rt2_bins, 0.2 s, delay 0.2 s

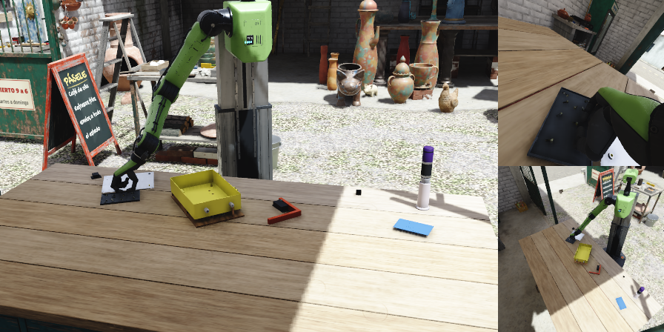R 337 -593 768, 16 -3 -99, -23 -97 -1, 3, tips 17 34 107, 18 60 108, 7 44 74, -10 40 66. Base. Camera 2241 -548 1590, -90 22 -37, 25 97 -3

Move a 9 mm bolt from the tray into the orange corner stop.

0 130 127 126 130 127 130 248 128 128 128 128 128 128 128 128 128 128 128 128 128 128 128
